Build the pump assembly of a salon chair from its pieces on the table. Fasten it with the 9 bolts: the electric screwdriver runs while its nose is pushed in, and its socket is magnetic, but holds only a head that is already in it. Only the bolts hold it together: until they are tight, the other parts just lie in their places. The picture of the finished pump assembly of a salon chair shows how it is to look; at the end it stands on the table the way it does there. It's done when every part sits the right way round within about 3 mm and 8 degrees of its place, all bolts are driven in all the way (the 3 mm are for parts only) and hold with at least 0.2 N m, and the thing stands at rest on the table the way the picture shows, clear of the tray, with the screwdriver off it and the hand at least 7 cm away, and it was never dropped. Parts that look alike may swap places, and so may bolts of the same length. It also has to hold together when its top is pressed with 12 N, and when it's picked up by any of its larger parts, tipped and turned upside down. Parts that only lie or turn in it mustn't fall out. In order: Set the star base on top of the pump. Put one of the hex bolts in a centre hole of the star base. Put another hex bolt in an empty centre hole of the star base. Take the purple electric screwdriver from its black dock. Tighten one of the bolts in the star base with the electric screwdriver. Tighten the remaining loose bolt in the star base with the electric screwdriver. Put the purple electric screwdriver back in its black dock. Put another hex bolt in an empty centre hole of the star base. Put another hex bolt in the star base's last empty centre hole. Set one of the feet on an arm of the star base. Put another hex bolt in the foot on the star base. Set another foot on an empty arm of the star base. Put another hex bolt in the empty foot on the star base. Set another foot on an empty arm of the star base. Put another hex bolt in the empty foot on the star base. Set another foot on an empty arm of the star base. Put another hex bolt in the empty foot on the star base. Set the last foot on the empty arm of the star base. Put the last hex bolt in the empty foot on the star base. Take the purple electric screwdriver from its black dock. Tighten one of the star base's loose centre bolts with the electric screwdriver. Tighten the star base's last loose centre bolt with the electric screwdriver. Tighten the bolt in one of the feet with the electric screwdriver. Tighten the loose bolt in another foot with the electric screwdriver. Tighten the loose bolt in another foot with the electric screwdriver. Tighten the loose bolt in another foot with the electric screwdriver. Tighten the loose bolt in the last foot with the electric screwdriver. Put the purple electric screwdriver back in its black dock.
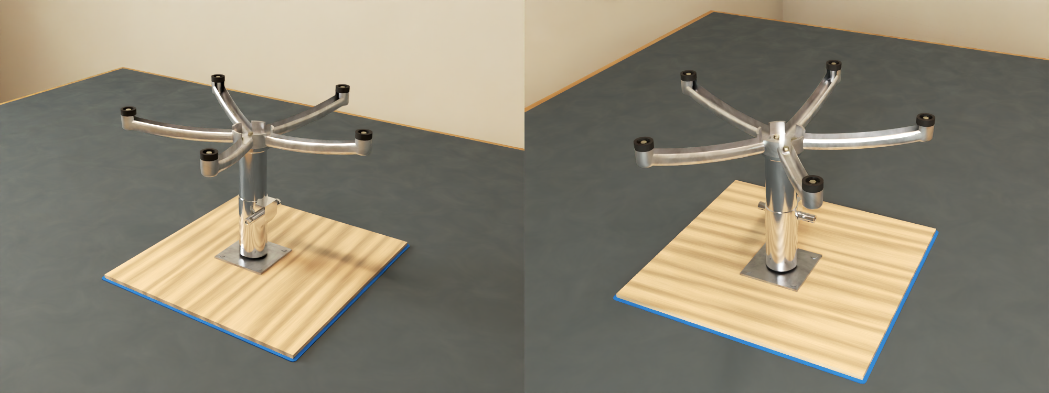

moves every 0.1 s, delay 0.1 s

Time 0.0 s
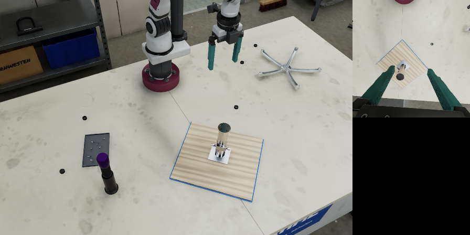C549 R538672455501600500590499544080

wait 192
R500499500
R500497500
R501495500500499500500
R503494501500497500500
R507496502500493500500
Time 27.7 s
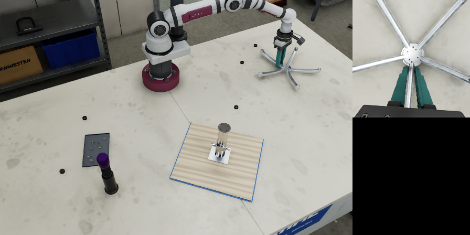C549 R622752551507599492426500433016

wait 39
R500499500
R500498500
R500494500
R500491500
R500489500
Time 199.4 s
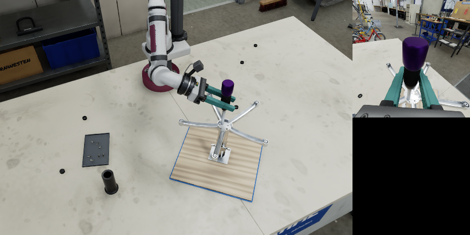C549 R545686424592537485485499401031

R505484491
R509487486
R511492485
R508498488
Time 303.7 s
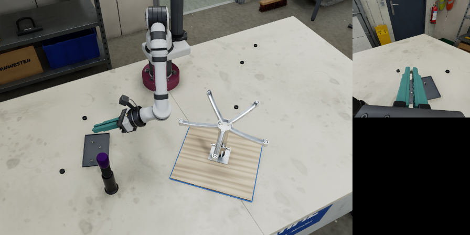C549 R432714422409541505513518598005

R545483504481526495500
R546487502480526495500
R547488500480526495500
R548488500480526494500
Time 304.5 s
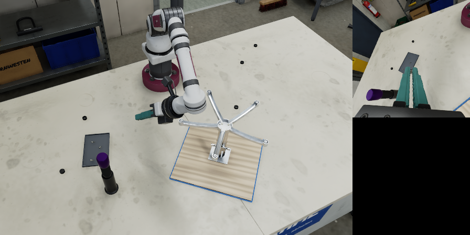C549 R471701423433566534574554541005

R549488501480526494500
R549488499480526494500
R549489498480526494500
R549491499480526494500
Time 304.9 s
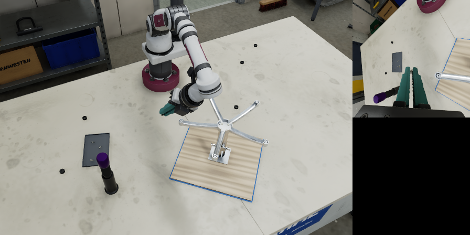C549 R492695423452581533585553495005

R550494499480526493500
R549499497480526493500
R548503496480526493500
R548507496480526493500
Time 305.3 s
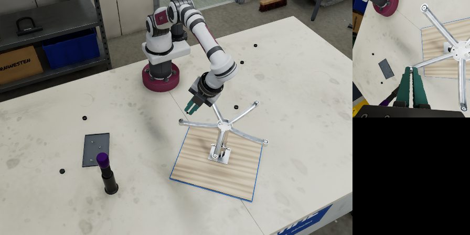C549 R512693423469593522578538451005

R547510496480525493500
R545511497480524494500
R540513497483521494500
R531515497487516495500
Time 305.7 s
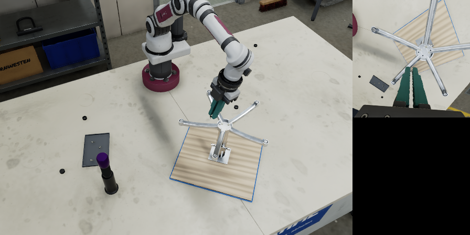C549 R531697422481598504557514419005

R520517498491511496500
R511518499495506498500
R504516499
R502511500
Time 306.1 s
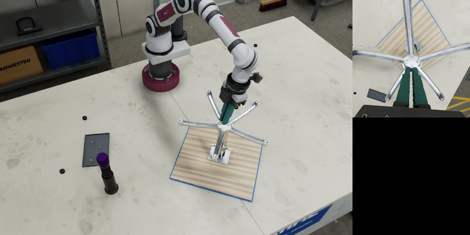C549 R539704421485599496545503411005

R501506500
hold
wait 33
R500501500
R500502500
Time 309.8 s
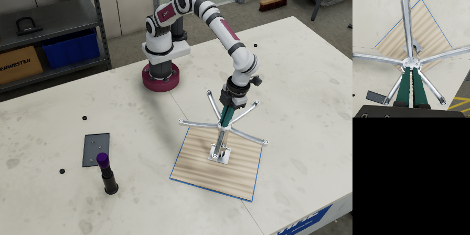C549 R539707421485599496545503411005

R500503501
R499504501
R500504501
R500504500
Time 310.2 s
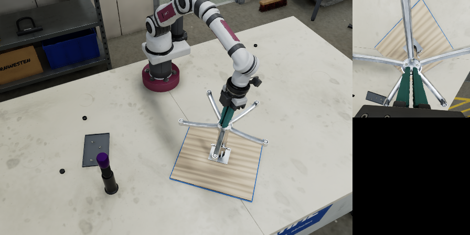C549 R539708421485599496545503411005

R500503500
R500502500
hold
hold
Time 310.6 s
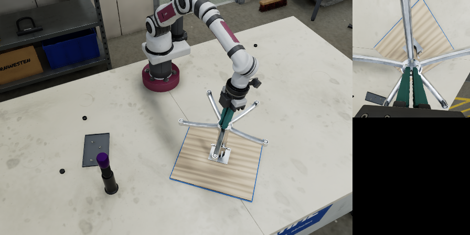C549 R539709421485599495545502411005

hold
hold
hold
hold
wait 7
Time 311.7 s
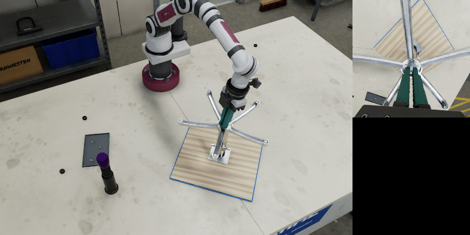C549 R539709421485599495545502411005

hold
hold
hold
hold
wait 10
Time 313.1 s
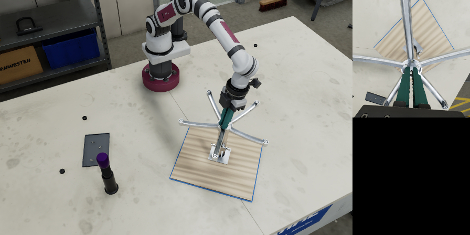C549 R539709421485599495545502411005

hold
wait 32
R500501500
hold
R500501500
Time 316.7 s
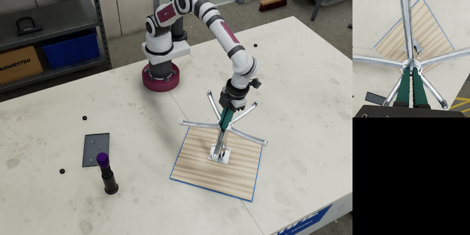C549 R539710421485599495545503411005

R500501500
hold
R500501500
R501501500500500500515
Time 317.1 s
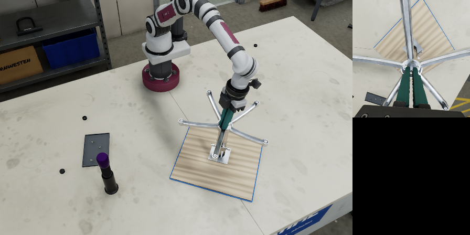C549 R539710421485599495545503411005

R501501500500500500503
R500500500
hold
hold
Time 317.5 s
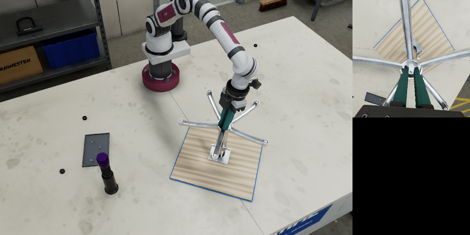C549 R539710421485599495545503411007

hold
hold
hold
hold
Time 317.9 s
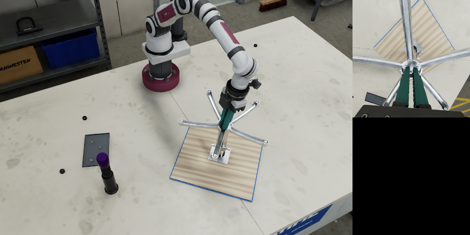C549 R539710421485599496545503411006

hold
hold
hold
hold
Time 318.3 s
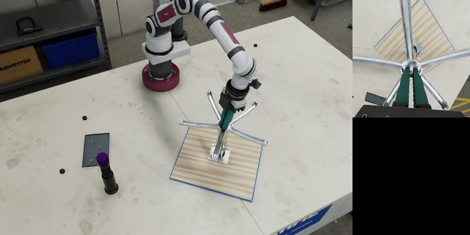C549 R539710421485599496545503411006

hold
R502500502
R504499502
R503498502
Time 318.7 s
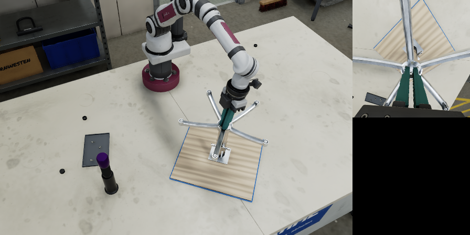C549 R540710422485599495545503411006

R501496501
R501492500
R501489500500500499500
R502486503500499499500
